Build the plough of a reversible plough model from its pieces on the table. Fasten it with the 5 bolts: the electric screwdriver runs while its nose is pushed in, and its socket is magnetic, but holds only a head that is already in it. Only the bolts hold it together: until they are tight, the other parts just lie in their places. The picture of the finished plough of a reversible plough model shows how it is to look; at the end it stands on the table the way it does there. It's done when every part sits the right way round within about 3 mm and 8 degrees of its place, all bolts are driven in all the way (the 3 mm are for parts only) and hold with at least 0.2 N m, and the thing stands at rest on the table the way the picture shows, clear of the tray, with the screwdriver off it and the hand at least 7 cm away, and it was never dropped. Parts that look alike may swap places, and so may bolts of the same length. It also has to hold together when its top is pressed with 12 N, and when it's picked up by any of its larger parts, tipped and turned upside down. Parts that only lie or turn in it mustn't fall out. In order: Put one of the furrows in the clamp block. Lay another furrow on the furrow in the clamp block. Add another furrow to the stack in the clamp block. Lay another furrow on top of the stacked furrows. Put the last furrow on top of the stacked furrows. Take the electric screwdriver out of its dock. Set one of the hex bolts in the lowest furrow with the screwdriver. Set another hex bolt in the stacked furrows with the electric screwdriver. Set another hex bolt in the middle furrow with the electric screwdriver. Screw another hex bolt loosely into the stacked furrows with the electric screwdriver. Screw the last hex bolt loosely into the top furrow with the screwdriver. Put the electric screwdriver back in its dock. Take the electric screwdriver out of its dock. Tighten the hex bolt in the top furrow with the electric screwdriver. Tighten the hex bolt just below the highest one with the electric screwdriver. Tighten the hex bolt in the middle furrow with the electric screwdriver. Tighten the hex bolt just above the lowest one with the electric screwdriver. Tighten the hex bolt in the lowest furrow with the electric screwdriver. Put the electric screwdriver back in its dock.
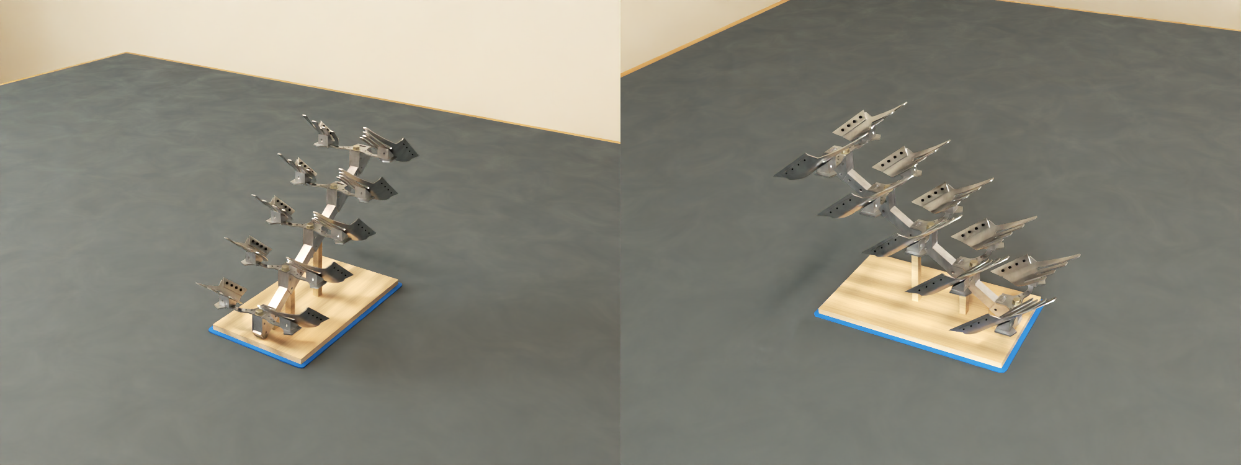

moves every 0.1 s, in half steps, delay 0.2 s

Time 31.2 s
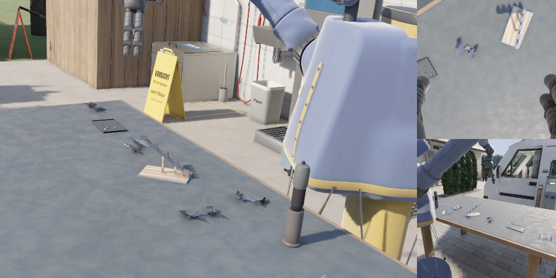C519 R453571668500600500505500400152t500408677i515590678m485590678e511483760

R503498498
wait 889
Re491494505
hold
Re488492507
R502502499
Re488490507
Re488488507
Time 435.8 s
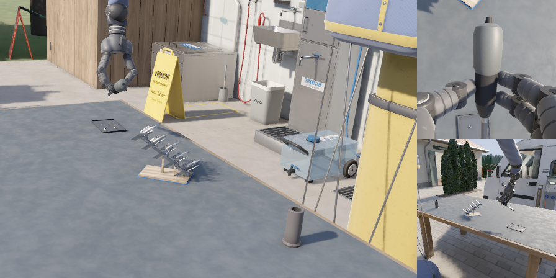C519 R429620714512594467408498461025t500475676i515522678m485523678e508482785

R495594508
R505588501e471544457
R506572499
R502554496
R503540498
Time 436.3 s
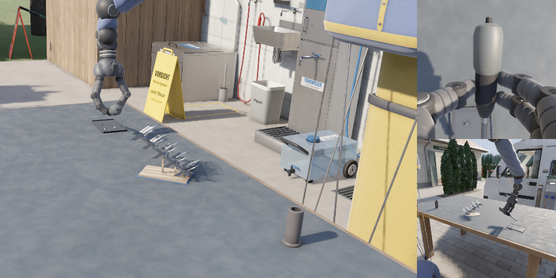C519 R427642716514594470408501460025t500475676i515522678m485523678e500493774

R504524500
R503508501501500502500
hold
hold
hold
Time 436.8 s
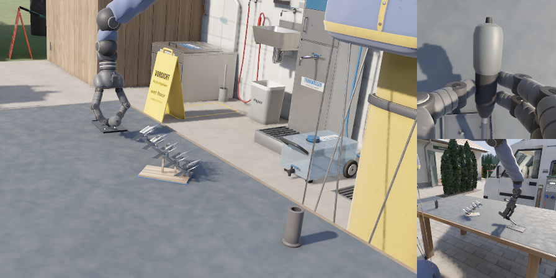C519 R427649716513595471408500460025t500475676i515522678m485523678e499497771

hold
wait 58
R498496504500502500500
R489500513499508498500
R485504518496510498500
R487508517497508499500
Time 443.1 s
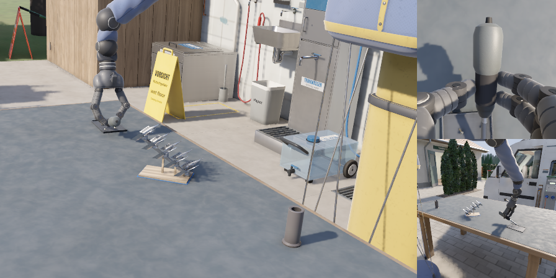C519 R426649718513594470407501464025t500475676i515522678m485523678e499497771

R489506513
R495500510500502500500
R498494513
R496494521
R492494526
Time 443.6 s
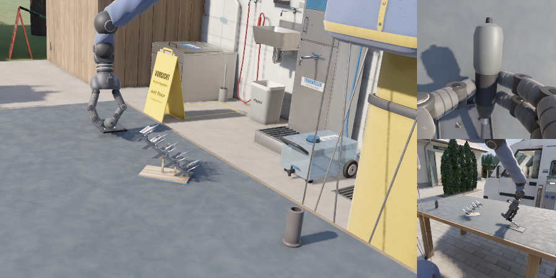C519 R423651722512594469406501466025t500475676i515522678m485523678e498499770

R492496528
R491496531
R493496530
R493494527
R495494519
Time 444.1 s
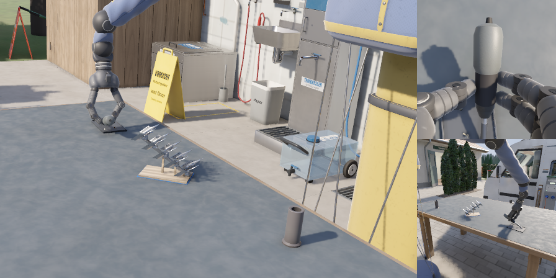C519 R420652729512594469406501466025t500475676i515522678m485523678e498500769

R498494513
hold
R503494498
R506494491
R509494488e492504486
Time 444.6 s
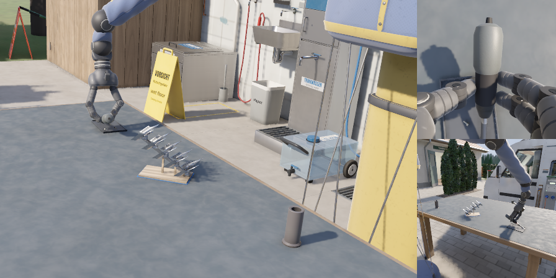C519 R419651732512594469406501466025t500475676i515522678m485523678e498500769

R509494488
hold
R502494496
hold
hold
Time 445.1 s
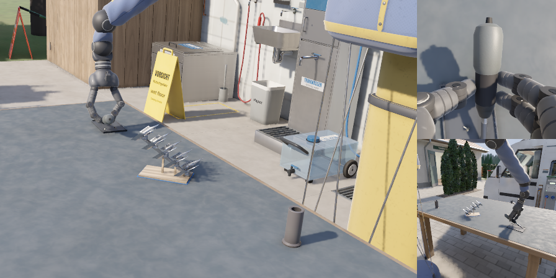C519 R420651730512594469406501466025t500475676i515522678m485523678e498499769

R504494500
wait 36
Ri500482493
hold
hold
hold
hold
hold
hold
hold
hold
hold
hold
hold
R503494501499500498500
R503496501501496495500
R504496502505492490500
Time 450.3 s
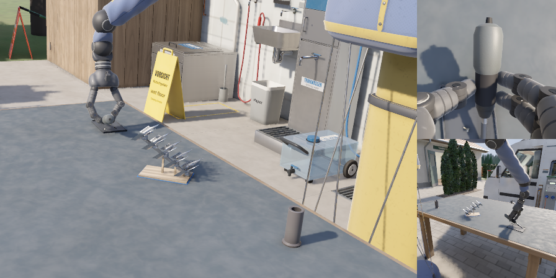C519 R420651730512594469406501466025t500475676i515522678m485523678e498500769

R505496501508488486500
R504494502509486483500
R505494504507486481500
R505492504507486481500t500521492
R505492504509488483500
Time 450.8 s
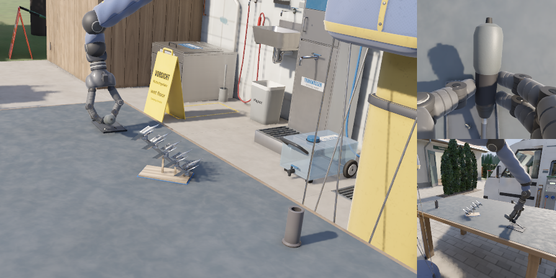C519 R420652731526593475410514458025t500475676i515522678m485523678e489504753

R504490502508490486500
R504492502505492490500
R504494502
R508496505
hold
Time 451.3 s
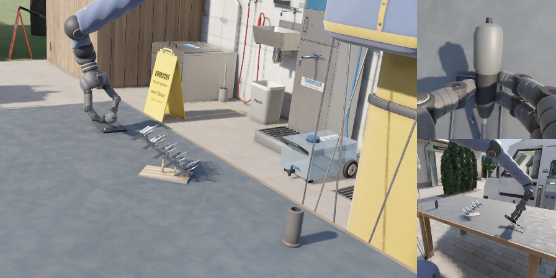C519 R420651732539590482417526451025t500475676i515522678m485523678e481511732

R509494504
R509494504
R509496504
R508496505
hold
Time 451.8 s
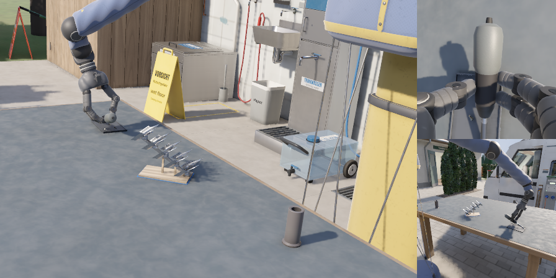C519 R420651733539590482417527451025t500475676i515522678m485523678e481512730

R512498504
R518502506497502507500
R513496506494506513500
R512490512493508516500
R507492508491508517500
